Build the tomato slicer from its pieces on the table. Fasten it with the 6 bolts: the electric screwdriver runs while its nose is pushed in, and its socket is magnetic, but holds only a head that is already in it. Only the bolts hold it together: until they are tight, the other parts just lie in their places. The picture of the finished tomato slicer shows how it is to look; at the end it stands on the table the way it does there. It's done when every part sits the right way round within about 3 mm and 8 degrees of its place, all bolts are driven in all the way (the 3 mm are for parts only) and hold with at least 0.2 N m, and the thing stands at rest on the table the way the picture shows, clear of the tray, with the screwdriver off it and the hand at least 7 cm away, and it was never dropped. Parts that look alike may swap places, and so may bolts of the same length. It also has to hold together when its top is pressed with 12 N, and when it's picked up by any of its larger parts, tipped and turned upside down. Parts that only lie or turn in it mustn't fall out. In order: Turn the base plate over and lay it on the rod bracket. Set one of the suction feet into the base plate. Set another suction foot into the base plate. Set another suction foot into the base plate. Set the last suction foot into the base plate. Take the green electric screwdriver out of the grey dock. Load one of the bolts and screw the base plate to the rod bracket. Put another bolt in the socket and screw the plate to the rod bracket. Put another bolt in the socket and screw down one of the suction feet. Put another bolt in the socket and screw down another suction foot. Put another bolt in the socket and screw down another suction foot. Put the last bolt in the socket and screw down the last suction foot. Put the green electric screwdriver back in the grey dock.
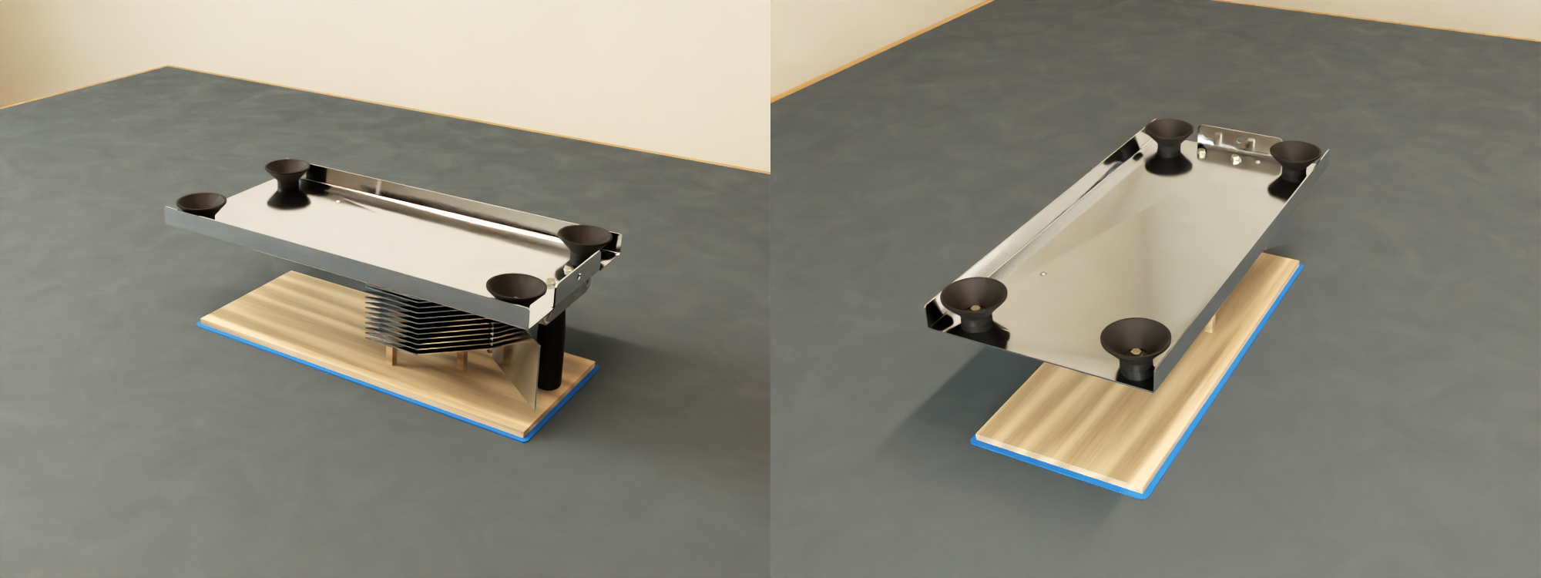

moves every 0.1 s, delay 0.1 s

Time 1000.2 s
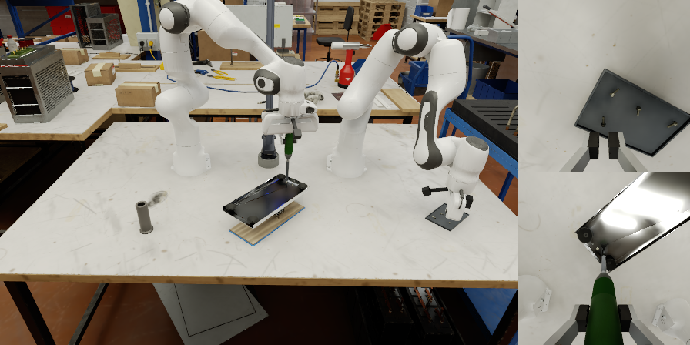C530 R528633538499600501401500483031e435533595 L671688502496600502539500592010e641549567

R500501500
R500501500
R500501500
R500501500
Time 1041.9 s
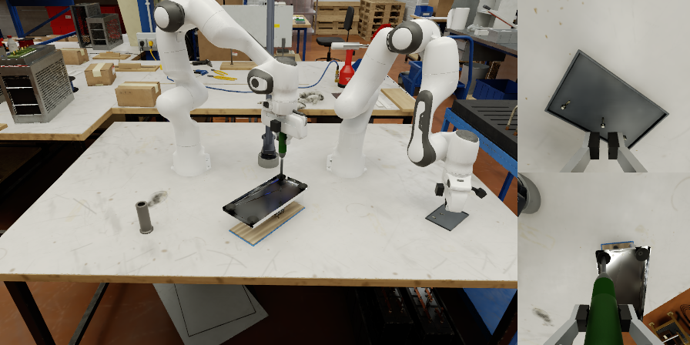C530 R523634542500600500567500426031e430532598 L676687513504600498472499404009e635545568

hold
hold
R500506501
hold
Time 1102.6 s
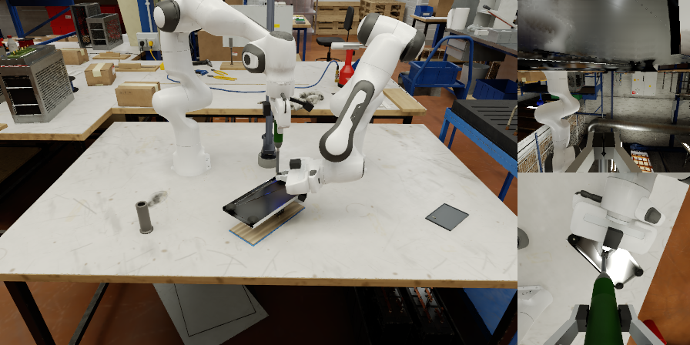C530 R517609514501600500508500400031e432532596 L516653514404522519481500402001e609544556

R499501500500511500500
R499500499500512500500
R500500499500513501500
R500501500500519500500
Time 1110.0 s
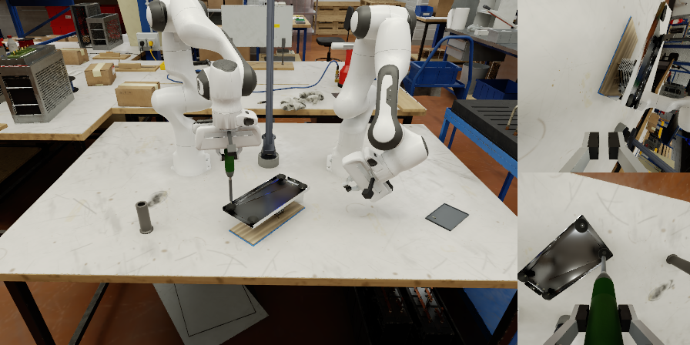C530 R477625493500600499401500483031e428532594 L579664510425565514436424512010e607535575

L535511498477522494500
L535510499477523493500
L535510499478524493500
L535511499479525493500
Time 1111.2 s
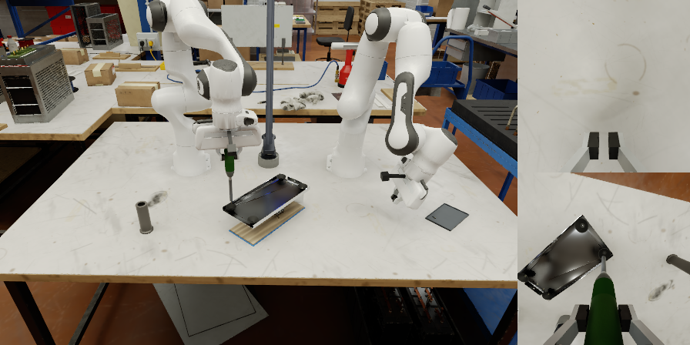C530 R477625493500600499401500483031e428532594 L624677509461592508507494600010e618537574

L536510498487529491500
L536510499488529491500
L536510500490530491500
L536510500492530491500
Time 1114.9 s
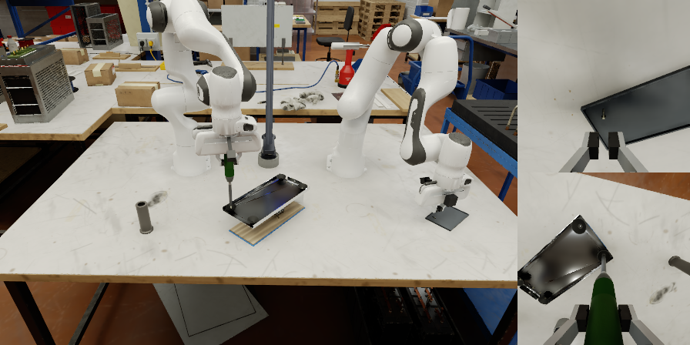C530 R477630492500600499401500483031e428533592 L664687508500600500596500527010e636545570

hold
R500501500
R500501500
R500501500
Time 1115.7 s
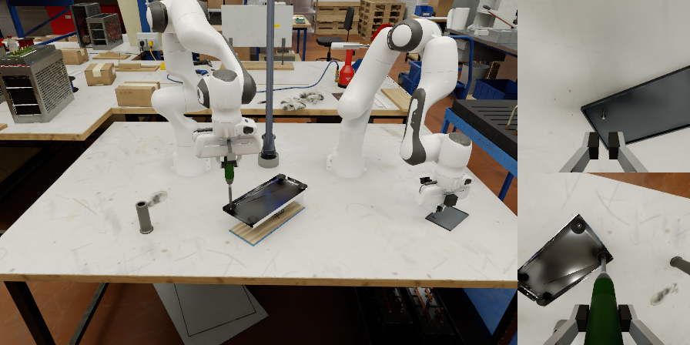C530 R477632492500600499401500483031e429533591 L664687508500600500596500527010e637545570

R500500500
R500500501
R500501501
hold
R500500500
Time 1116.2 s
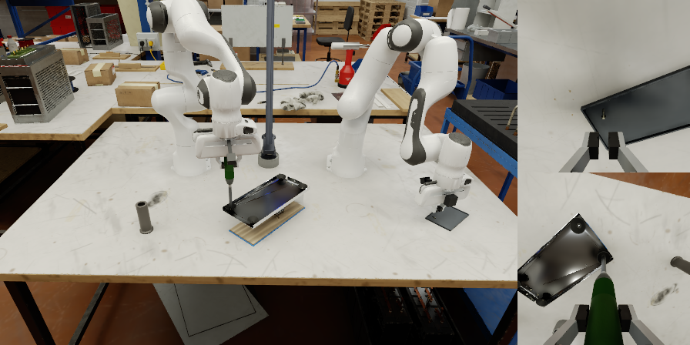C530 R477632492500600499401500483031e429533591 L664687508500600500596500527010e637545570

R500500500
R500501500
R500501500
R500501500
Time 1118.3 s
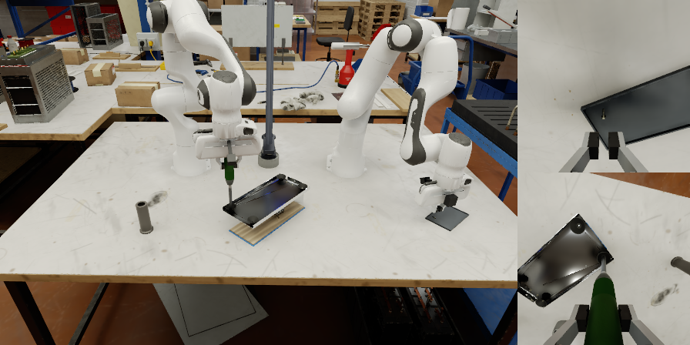C530 R477632492500600499401500483031e429533591 L664687508500600500596500527010e637545570

R499500500
hold
R500500499
R501500500
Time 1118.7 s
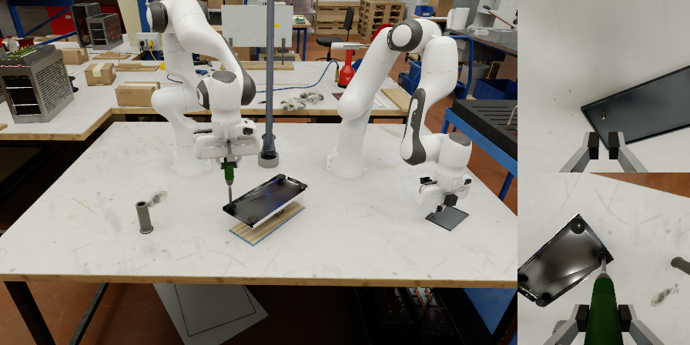C530 R476632492500600499401500483031e429533591 L664687508500600500596500527010e637545570

R500500501
hold
R499500499
R500500498
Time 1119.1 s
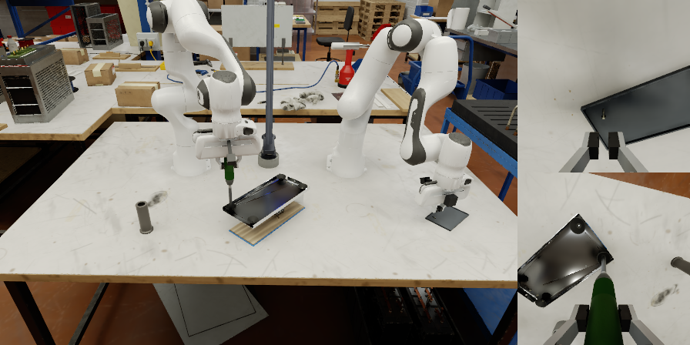C530 R477632493500600499401500483031e429533591 L664687508500600500596500527010e637545570

R501501500
R501501501500500500500
R499500501
hold
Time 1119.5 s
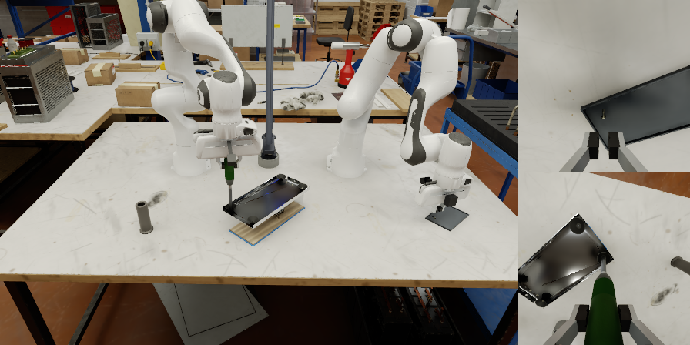C530 R477632492500600499401500483031e429533591 L664687508500600500596500527010e636545570

R499501500
R501501500
hold
hold
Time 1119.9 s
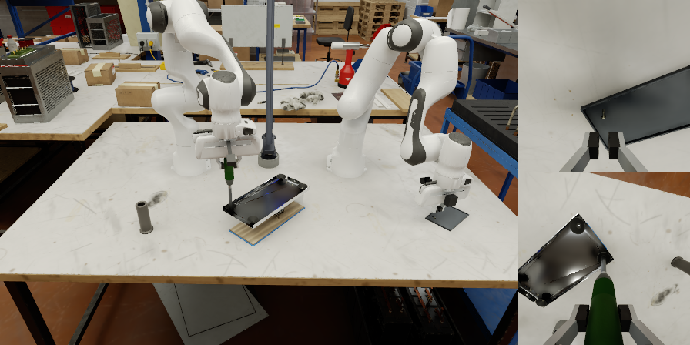C530 R477632492500600500401500483031e429533591 L664687508500600500596500527010e637545570

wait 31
R500502500
R500504500
hold
R500504501
R500504501
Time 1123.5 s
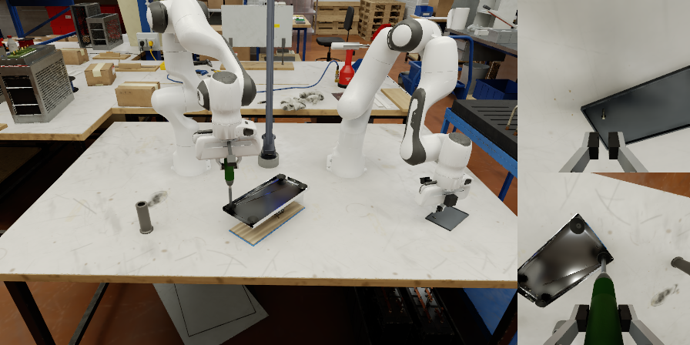C530 R477633492500600500401500483031e429533591 L664687508500600500596500527010e636545570

R500505500
hold
R500505500
hold
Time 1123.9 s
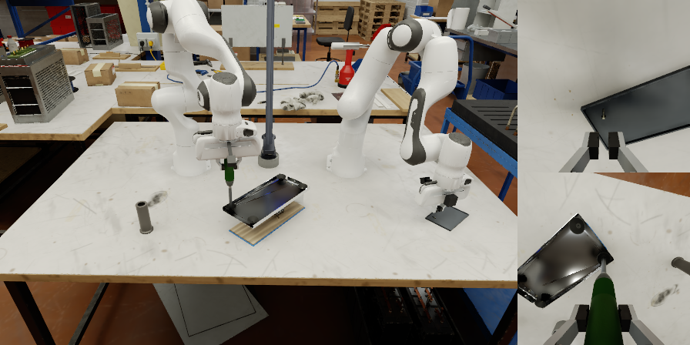C530 R477633492500600500401500483031e429533590 L664687508500600500596500527010e637545570

R500505501
R500505501
R500506501
hold
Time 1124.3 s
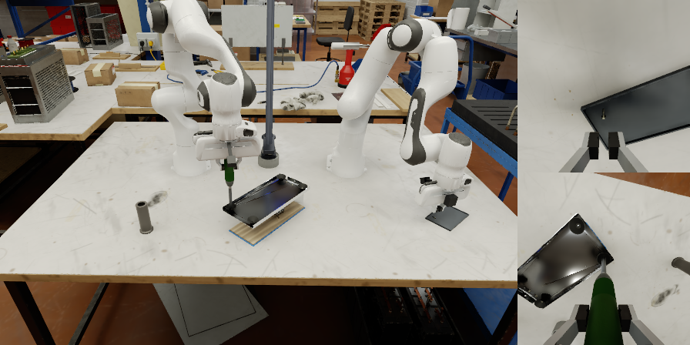C530 R477634492500600500401500483031e429533590 L664687508500600500596500527010e637545570

hold
hold
hold
hold
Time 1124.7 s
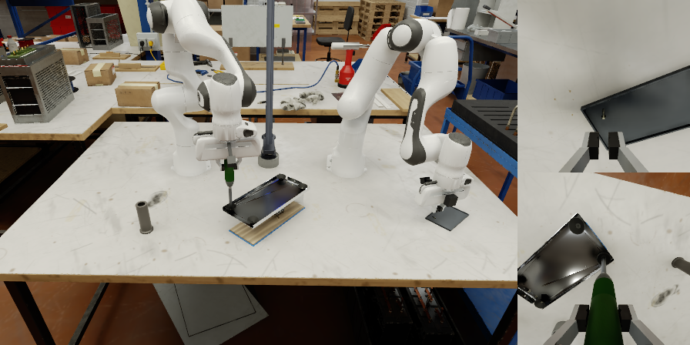C530 R477634492500600500401500483031e429533590 L664687508500600500596500527010e637545570

hold
hold
hold
R500505500
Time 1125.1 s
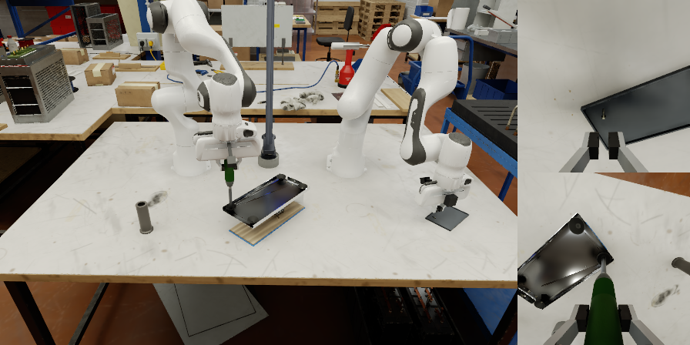C530 R477634492500600499401500483031e429533590 L664687508500600500596500527010e637545570

hold
R500505501
R500505501
L500503500500499500500
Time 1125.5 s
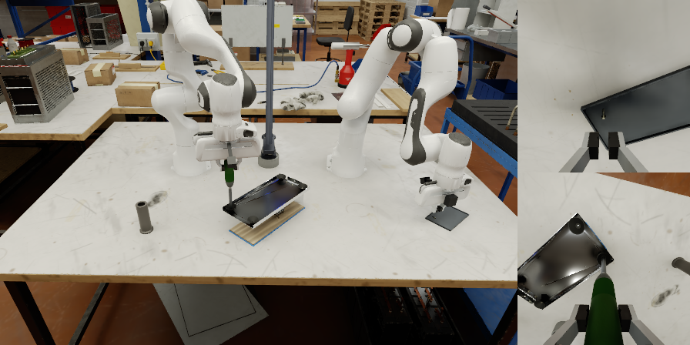C530 R477634492500600500401500483031e429533590 L664687508500600500596500527010e637545570

R500505500 L500509500500498500500
L500513500500498500500
L500515500500498500500
R500505501 L500512500
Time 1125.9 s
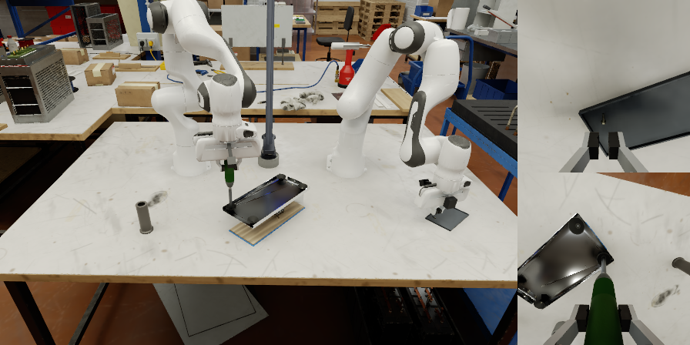C530 R477634492500600500401500483031e429533590 L664690508500600500596500529010e638547567

L500509500
L500504499
L500503500
R500505500 L500502500
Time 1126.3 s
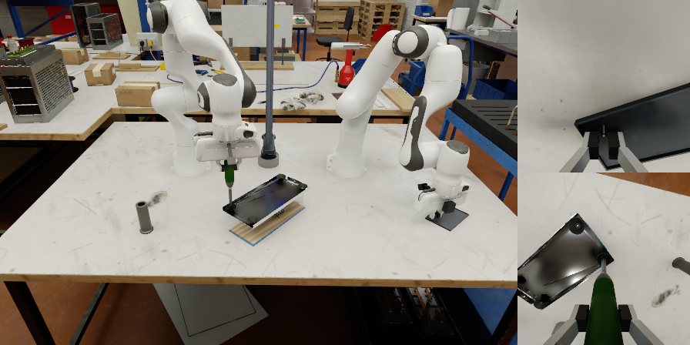C530 R477635492500600500401500483031e429533590 L664694508500600500595500530010e640550565

L500502500
L500502500
R500505501
hold
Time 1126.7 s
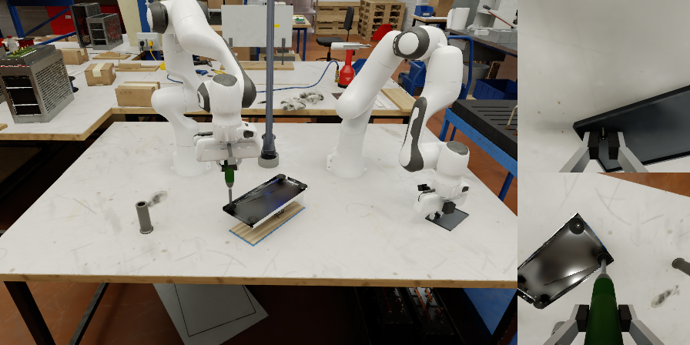C530 R477635492500600500402500483031e429533590 L664695508500600500595500530010e641550564

L500500499
L500501499500500500497
L500501500
L500500501500500500497
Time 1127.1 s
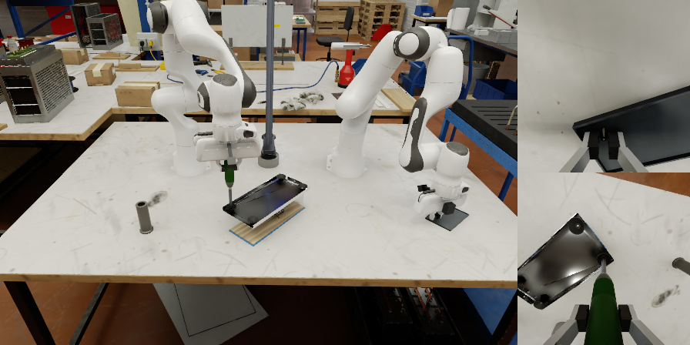C530 R477635492500600500401500483031e429533590 L664696508500600500595500530010e641551564

L500500500500500500497
hold
L500500500
hold
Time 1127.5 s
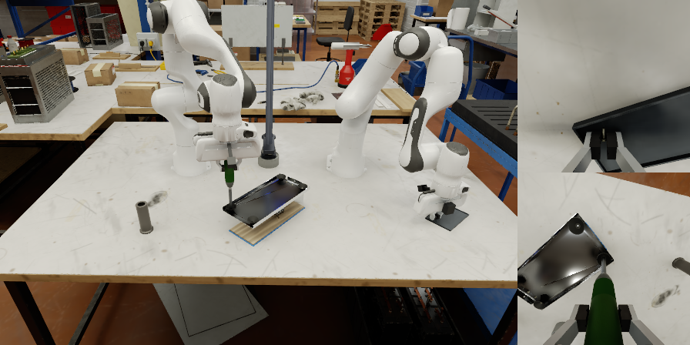C530 R477635492500600499401500483031e429533590 L664696508500600500595500530006e641551564

hold
L501500499
L503500496
L505500494
L505500494
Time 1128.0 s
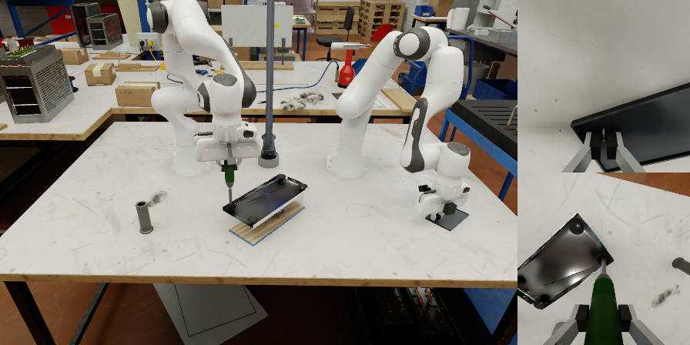C530 R477635492500600500401500483031e429533590 L665696507500600500595500530006e641551564

L504500495500500500504
hold
hold
hold
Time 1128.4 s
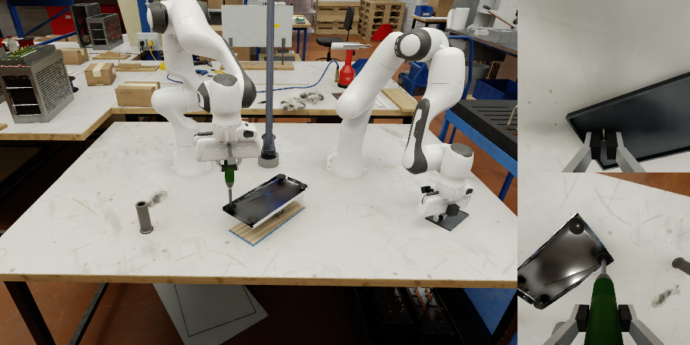C530 R477635492500600499401500483031e429533590 L666696505500600500595500530010e642552563

R500506501 L501497500
L500493500
L499488502
L497485506
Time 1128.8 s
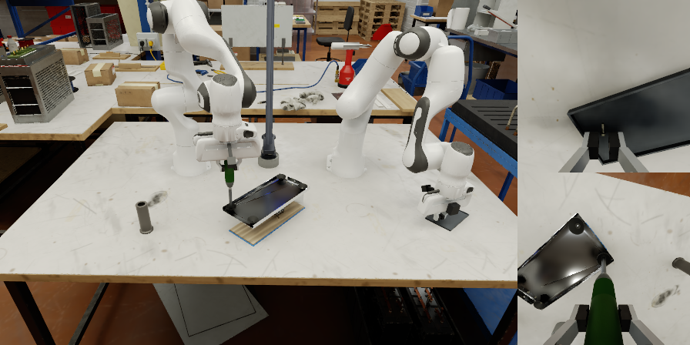C530 R477635492500600499401500483031e429533590 L666694505500600500595500530010e641551564

L497485508
L497488508
L498493505
L500497502
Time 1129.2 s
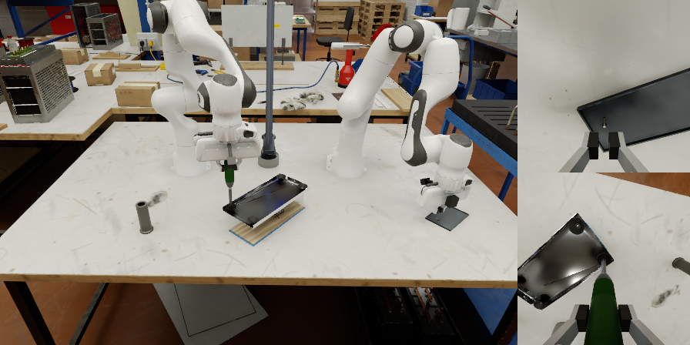C530 R477635492500600499401500483031e429533590 L665688508501600500595500530010e638546569

hold
hold
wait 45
L500501500
L500506500502500501500
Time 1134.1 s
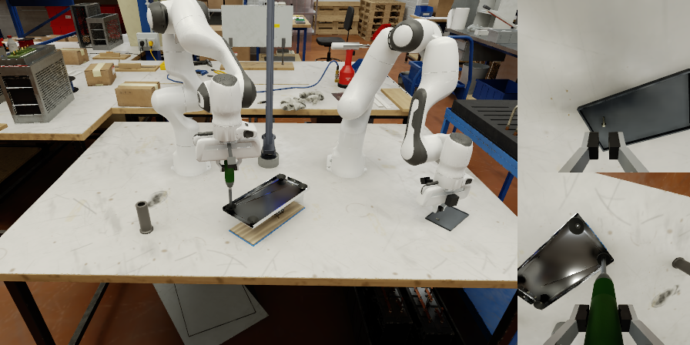C530 R477635492500600499401500483031e429533590 L665688509500600500595500530010e637546570

L499511500503500501500
L499514501503500501500
L500513500
L501510500
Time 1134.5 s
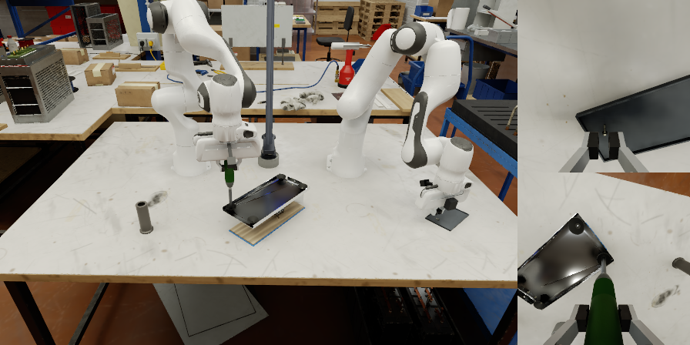C530 R477635492500600499401500483031e429533590 L665692509499600503595500530010e639548567

L500506500
L500503500
L500503500
L500502500
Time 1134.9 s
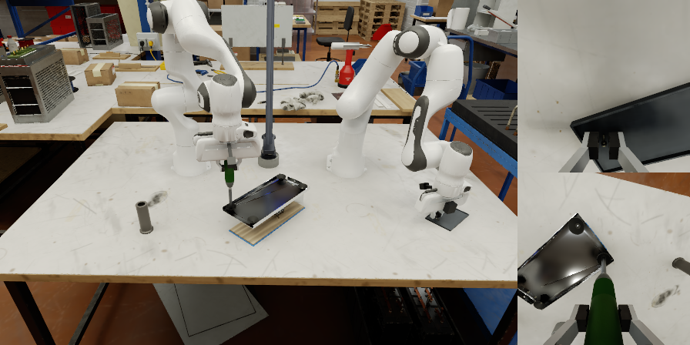C530 R477635492500600499401500483031e429533590 L665695509499600504595500530010e641550565

L500502500
L500501500
hold
L500501500
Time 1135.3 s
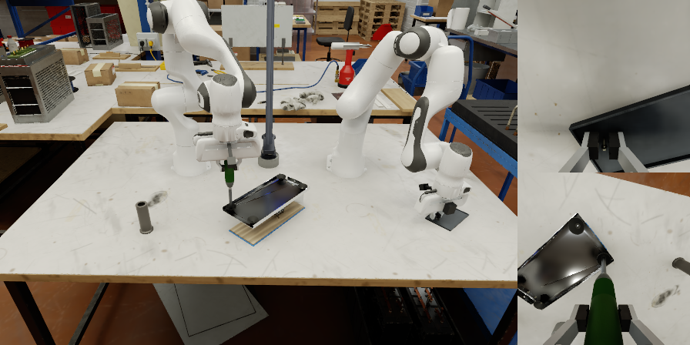C530 R477635492500600499401500483031e429533590 L665696509499600504595500530010e642551565

L500501499500500500490
hold
L500500500
hold
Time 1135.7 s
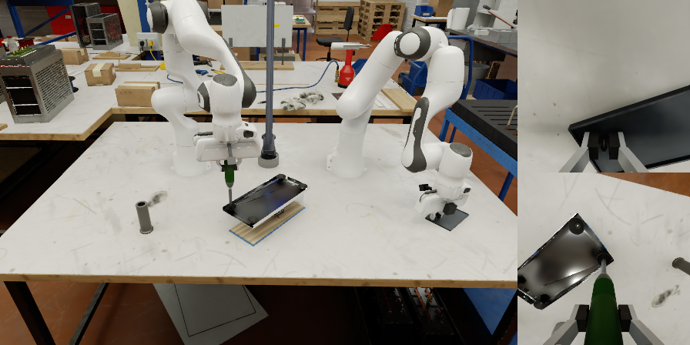C530 R477635492500600499401500483031e429533590 L665696509499600504595500530007e642551564

hold
hold
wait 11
R500502500 L500495500
R500496500 L500489500
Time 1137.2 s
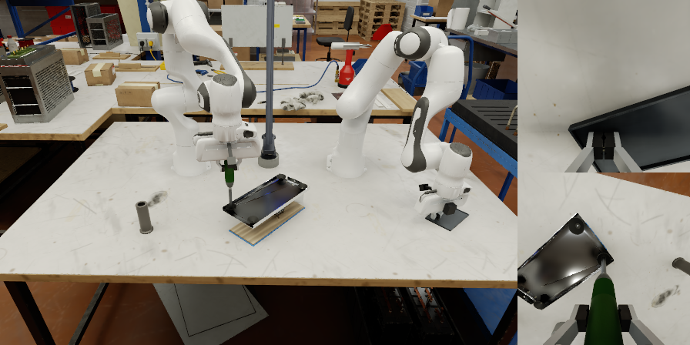C530 R477635492500600499401500483031e429533590 L665696509499600504595500530002e642551564

R500489500 L495482499501495501500
R501484501 L487480501502488503500
R507476504 L475480501503478506500
R517473509 L464485501504468509500
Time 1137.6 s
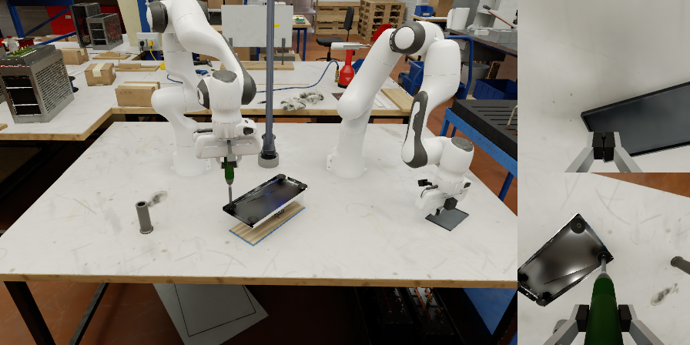C530 R477631492500600500401500483031e429533592 L662689509497600504593501538002e638546568

R529473515 L456488500507463510500
R538472519 L455490499509462510500
R541473521 L454489499510462509500
R540474523 L454489500512463509500
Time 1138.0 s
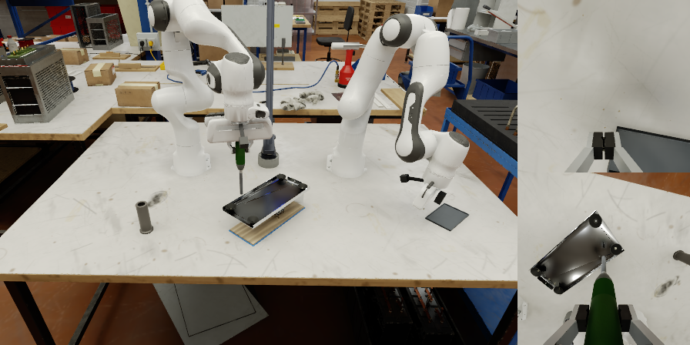C530 R488620498500600500401500483031e428532596 L645684509480598507560506580002e630542571

R540474522 L454488501514464509500
R543473521 L454488501516464510500
R540475519 L455488500517464509500
R535478517 L456488500518465509500
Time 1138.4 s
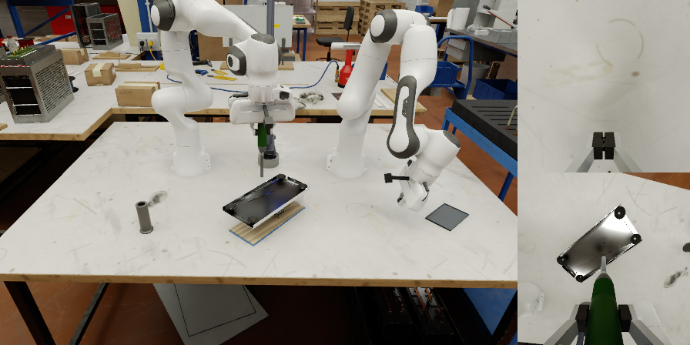C530 R505608507500600500401500483031e430532598 L626679510463592510508492599002e621538572

R523488511 L456488500520466508500
R512501506 L455488500522467508500
R503506502 L456488500523468508500
L457488500524469508500
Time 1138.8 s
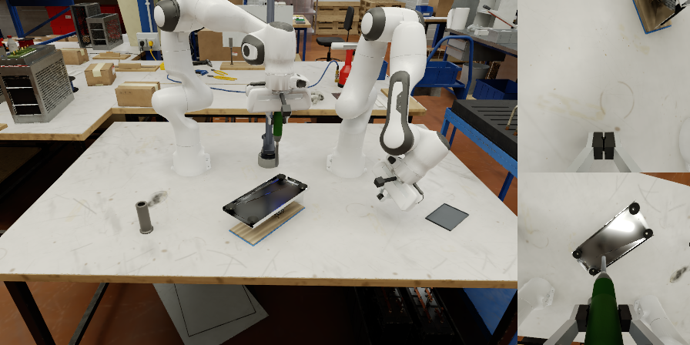C530 R516603513500600500401500483031e432532597 L606674510447584513460462584002e615537573

L457488501526470508500
L457489501528471508500
L456489501529472507500
L455489501530474507500
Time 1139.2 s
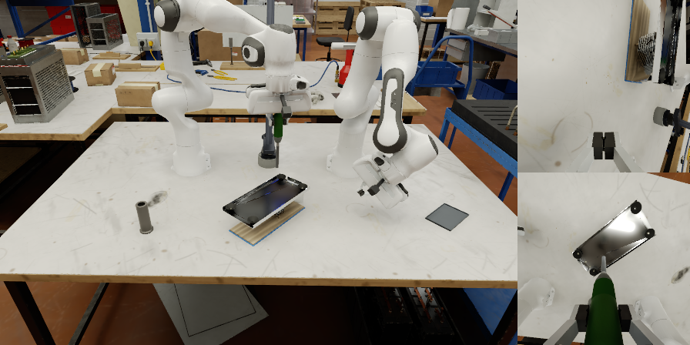C530 R516604513500600500401500483031e432532597 L588669510432572515437433538002e611536573

L455488501531475507500
L456487500532476507500
L457487499533478506500
L456487500534480506500
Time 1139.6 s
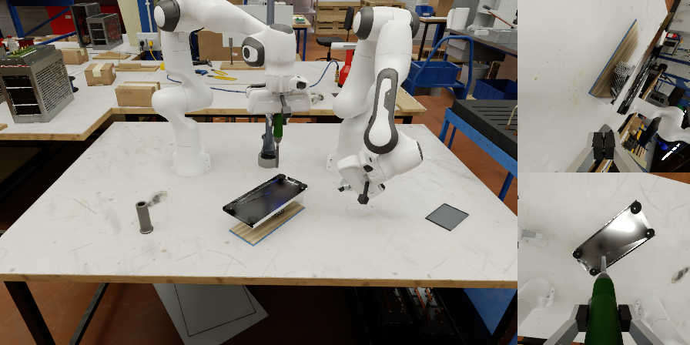C530 R516604513500600500401500483031e432532597 L571664511421560516438423486002e609537571

L456487500535481506500
L456487501536482506500e504505489
L457488501537484506500
L457488500537486506500
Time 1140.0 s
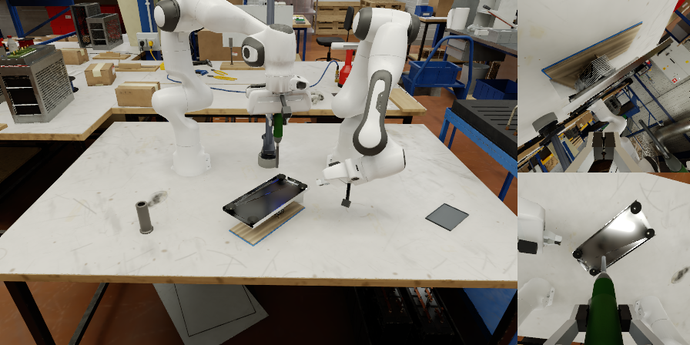C530 R516604513500600500401500483031e432532597 L550658511411542518459445427002e609538568

L456489500535488505500
L456490501532490504500
L457493503523494504500
L460498504512497502500
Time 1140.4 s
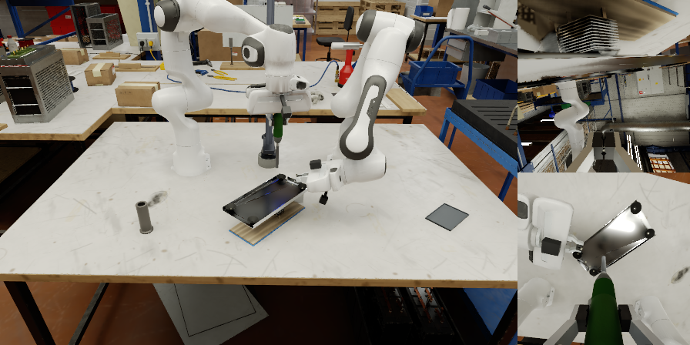C530 R516604513500600500401500483031e432532597 L531653511405526519478490403002e609541562

L468500505504499501500
L478500503
L489500501
hold
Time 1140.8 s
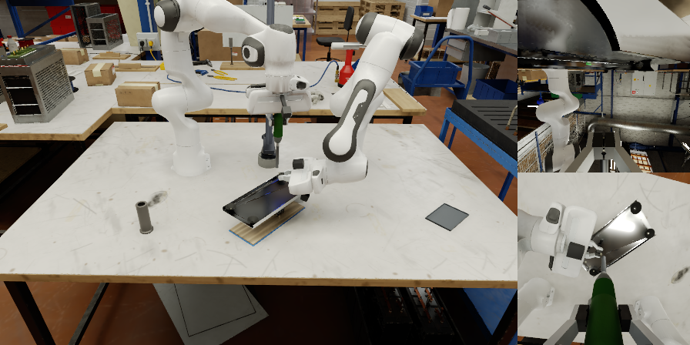C530 R516604513500600500401500483031e432532597 L517652513404521519481500402002e608544557

hold
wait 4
L499500500
hold
hold
